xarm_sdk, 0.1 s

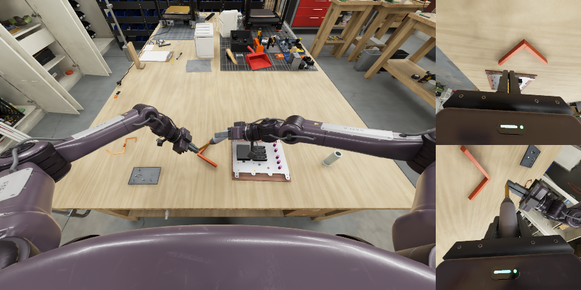R 522 -13 228, 32 79 -52, -50 61 62, 36. L 516 107 118, 0 -55 -83, 100 0 0, 3. Base. Head 0 55. Camera 129 0 719, 57 0 -82, 0 -100 0
right.set_servo_cartesian([522.3, -12.6, 227.5, 130.0, 36.4, -175.8])
right.set_gripper_position(279)
left.set_servo_cartesian([515.9, 107.3, 117.7, -179.8, 33.6, 90.2])
left.set_gripper_position(21)
base.move(0.0, 0.0, 0.0)
head.move(-0.1, 54.9)

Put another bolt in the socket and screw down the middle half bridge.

right.set_servo_cartesian([521.3, -12.0, 227.6, 130.1, 36.2, -175.5])
right.set_gripper_position(0)
left.set_servo_cartesian([515.1, 105.3, 117.8, -180.0, 33.8, 90.1])
left.set_gripper_position(0)
base.move(0.0, 0.1, 0.0)
